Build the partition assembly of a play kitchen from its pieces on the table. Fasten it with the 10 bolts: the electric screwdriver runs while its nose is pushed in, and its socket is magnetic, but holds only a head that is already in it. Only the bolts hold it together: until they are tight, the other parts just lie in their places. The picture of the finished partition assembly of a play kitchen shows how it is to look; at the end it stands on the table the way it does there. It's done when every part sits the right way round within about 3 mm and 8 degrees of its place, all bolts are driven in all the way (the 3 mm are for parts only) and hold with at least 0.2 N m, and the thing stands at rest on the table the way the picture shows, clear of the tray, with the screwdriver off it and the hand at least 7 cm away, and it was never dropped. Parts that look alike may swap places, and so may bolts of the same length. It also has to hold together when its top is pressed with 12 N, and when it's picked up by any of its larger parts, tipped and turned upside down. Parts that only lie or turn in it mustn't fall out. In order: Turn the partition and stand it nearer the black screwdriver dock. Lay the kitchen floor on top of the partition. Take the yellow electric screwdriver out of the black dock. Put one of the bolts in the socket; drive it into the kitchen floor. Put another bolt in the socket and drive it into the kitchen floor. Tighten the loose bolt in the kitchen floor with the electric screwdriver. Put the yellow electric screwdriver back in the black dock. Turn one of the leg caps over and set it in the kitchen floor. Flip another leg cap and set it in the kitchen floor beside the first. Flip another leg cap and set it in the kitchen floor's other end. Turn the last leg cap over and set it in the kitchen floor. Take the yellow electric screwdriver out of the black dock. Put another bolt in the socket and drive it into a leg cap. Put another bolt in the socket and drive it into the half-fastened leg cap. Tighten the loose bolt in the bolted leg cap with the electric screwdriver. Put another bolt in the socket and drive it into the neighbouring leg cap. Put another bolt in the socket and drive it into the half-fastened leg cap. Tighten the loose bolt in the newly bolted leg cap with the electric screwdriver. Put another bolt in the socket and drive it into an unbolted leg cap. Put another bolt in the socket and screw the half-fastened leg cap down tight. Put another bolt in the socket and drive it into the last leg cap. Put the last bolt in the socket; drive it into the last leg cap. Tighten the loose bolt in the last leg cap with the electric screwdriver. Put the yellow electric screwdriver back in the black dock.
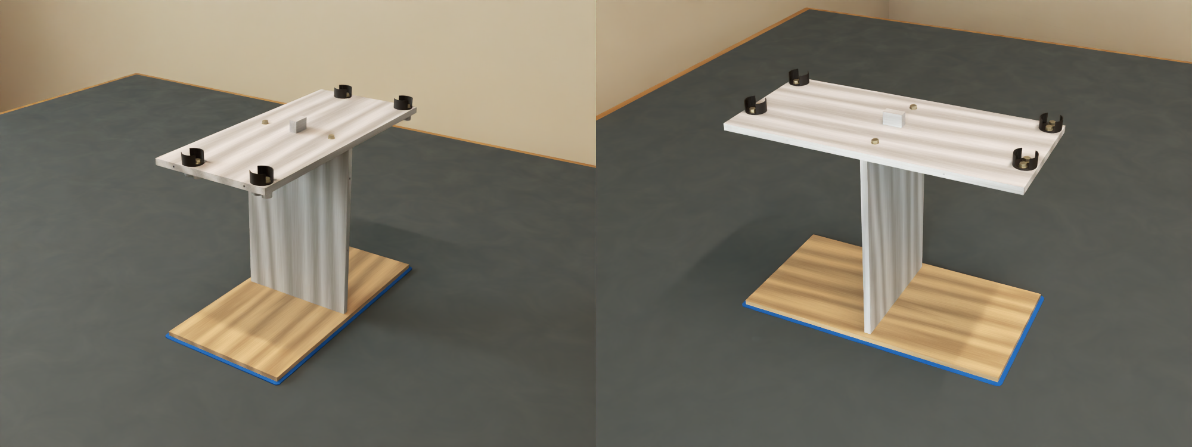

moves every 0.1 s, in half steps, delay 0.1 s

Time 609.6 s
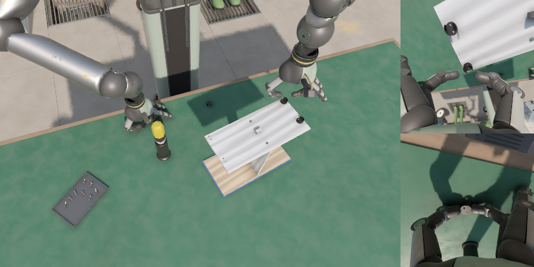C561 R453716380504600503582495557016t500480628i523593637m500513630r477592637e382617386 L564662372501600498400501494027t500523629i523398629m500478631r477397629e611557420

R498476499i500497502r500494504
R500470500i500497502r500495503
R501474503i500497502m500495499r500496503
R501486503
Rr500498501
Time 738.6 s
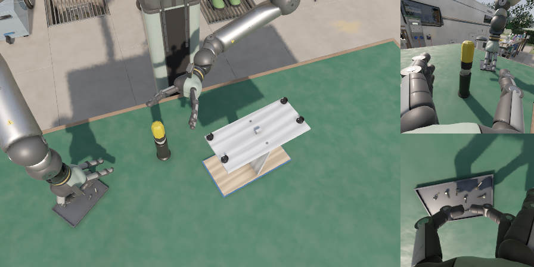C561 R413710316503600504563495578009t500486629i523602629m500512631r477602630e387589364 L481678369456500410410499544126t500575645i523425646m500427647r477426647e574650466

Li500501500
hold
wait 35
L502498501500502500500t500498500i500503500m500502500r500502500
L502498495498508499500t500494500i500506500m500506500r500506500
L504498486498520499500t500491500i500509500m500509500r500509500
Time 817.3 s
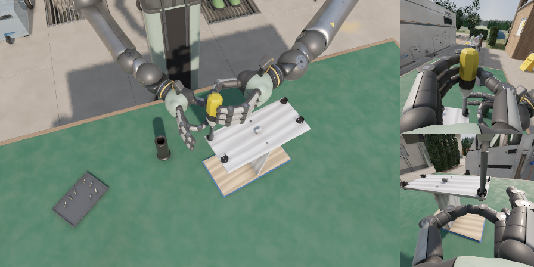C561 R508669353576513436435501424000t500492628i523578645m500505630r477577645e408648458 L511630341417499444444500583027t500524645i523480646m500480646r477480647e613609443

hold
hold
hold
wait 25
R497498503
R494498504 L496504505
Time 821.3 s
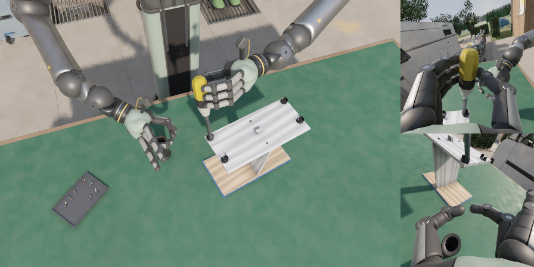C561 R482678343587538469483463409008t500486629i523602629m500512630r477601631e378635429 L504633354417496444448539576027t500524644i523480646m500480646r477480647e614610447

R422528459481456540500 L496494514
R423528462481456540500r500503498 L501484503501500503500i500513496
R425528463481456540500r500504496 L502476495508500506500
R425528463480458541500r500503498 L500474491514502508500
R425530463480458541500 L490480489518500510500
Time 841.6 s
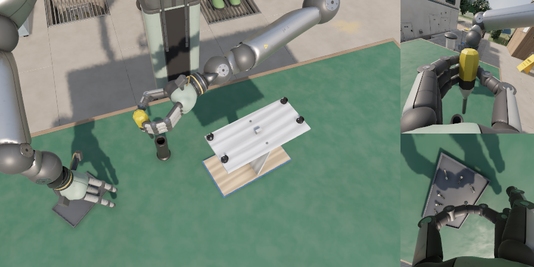C561 R418709312512599501599488495000t500491628i523578645m500505630r477580645e386609375 L467650344420514441440485578027t500524644i523480646m500480646r477480647e588627429

R529492533514526473500
R538490538519532467500e496520518
R542488544523538462500 Le501492492
R547488547527542459500e489514521
R547486547527540457500
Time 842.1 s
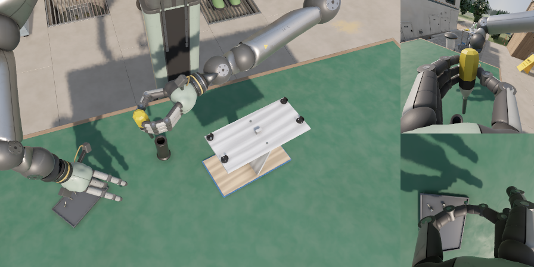C561 R428707321540591509587465464000t500491628i523578645m500505630r477580645e384612379 L467650344420514441440485578027t500524644i523480646m500480646r477480647e588627428

R548484545529538458500
R547484547531538459500
R545484546534536458500
R544484545534536458500
R544484545534534458500e495526537
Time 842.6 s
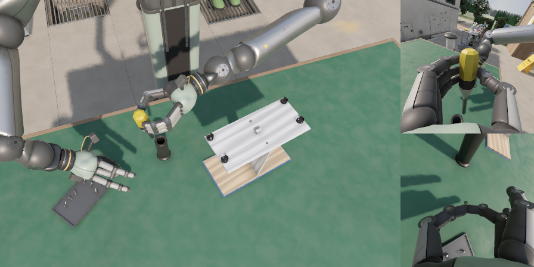C561 R441703333575565512550455426000t500491628i523578645m500505630r477580645e381618387 L467650344420514441440485578027t500524644i523480646m500480646r477480647e588627428

R543482547535532459500
R541480546536530457500 Li500513495
R543482547536530457500
R541482546538530458500
R538482543536528457500
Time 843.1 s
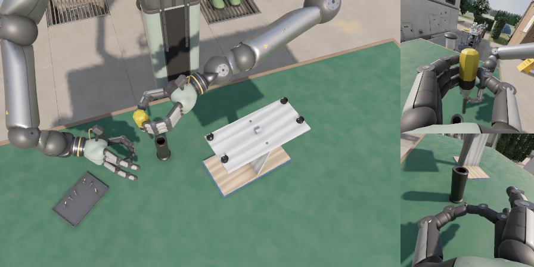C561 R454697346597524499505477403000t500491628i523578645m500505630r477580645e382631404 L467650344420514441440485578027t500524644i523480646m500480646r477480647e588627428

R538482538530524461500 Li500513496
R538486532525518467500
R535490520519512478500
R532494512513508486500
R525496507505504493500m500496499
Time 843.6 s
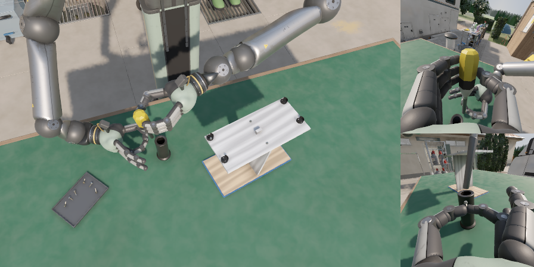C561 R463694352599499486486500401000t500491628i523578645m500505630r477580645e388640415 L467650344420514441440485578027t500524644i523480646m500480646r477480647e588627428

R518496504
hold
R503498503
hold
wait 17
R506498501
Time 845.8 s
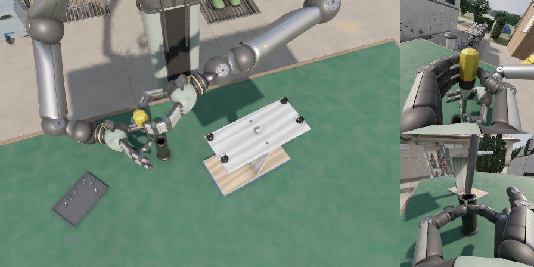C561 R465694352599499486486500401000t500491628i523578645m500505630r477580645e389641416 L467650344420514441440485578027t500524644i523480646m500480646r477480647e588627428

R512498499
R511496500
R508496501
hold
R504498502
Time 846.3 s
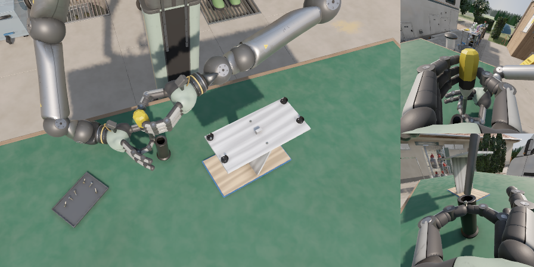C561 R467694352599499486486500401000t500491628i523578645m500505630r477580645e390641416 L467650344420514441440485578027t500524644i523480646m500480646r477480647e588627428

hold
hold
hold
hold
Rt500503498i500502499m500498500r500501499
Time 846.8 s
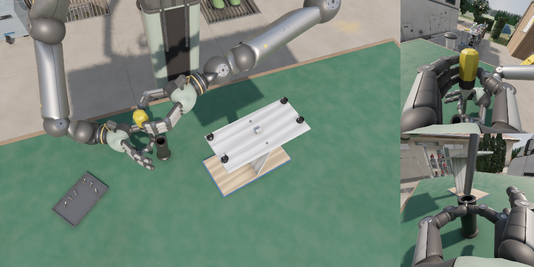C561 R467694352599499486486500401000t500491628i523578645m500505630r477580645e390641416 L467650344420514441440485578027t500524644i523480646m500480646r477480647e588627428

Ri500506497r500504498
Ri500507496r500506497
Ri500507496r500506497
Ri500505497r500504497
Ri500504498r500503498
hold
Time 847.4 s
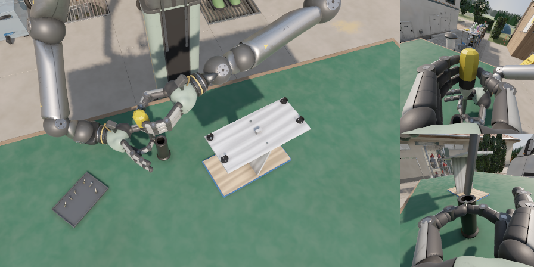C561 R467694352599499486486500401000t500491628i523586640m500505630r477586641e390641416 L467650344420514441440485578027t500524644i523480646m500480646r477480647e588627428

Rr500502499
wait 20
L503504503
L505514504
L505516504
L503512503
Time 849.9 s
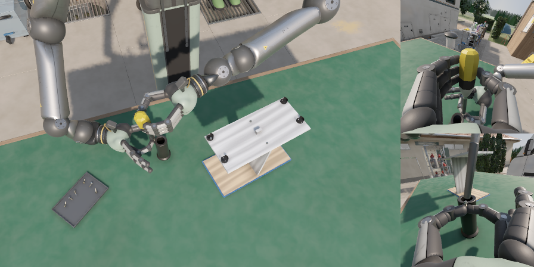C561 R467694352599499486486500401000t500491628i523588639m500505630r477588640e390641416 L467653345420514441440485578027t500524644i523480646m500480646r477480647e587628429

L503508503
L501506503
R504496502
L502500505
L503500508
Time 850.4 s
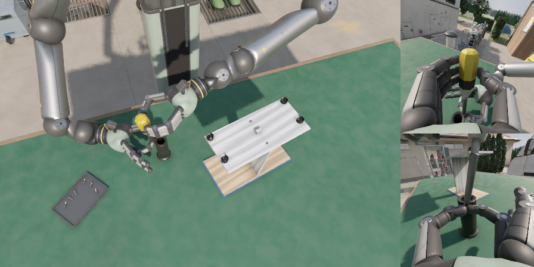C561 R467694352599499486486500401000t500491628i523588639m500505630r477588640e390641416 L467654345420514441440485578027t500524644i523480646m500480646r477480647e587628429

L503500508
L503498508
L503498508
L504498515493500501500
L506500527482500501500
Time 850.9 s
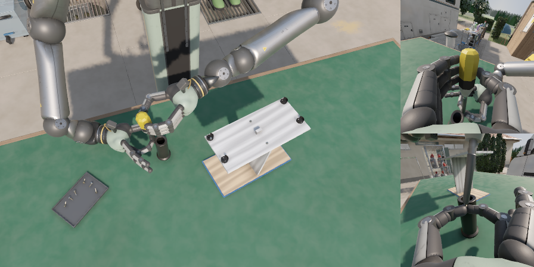C561 R467694352599499486486500401000t500491628i523588639m500505630r477588640e390641416 L468654346420512441440486579027t500524644i523480646m500480646r477480647e588629431

L506500535475500502500
L508504536472500503500
L508506526479500504500
L506510511
Rt500503497 L505510502
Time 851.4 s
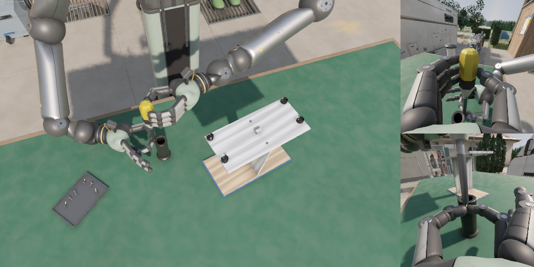C561 R467694352599499486486500401000t500491628i523588639m500505630r477588640e390641416 L469654353420499440440499580027t500524644i523479646m500480646r477480647e588633437

Ri500499501r500499500 L504510502
Rt500504497i500497502m500497499r500497501 L504508502
Ri500496503r500496502
Rt500505496i500495503m500496498r500495503 L502502501
Ri500495503r500495503 L501498503
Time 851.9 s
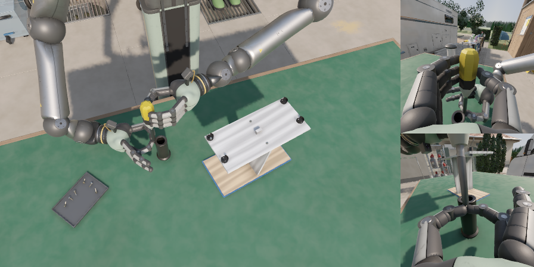C561 R467694352599499486486500401000t500491628i523586641m500505630r477585641e390641416 L469655353420498440440499580027t500524645i523480646m500480646r477480647e587633437

Rr500495503 L501496503
Ri500497501r500496502
Ri500498501r500497501
Ri500498501r500498501
Ri500497501
Ri500498501m500496499r500499500
Ri500498501
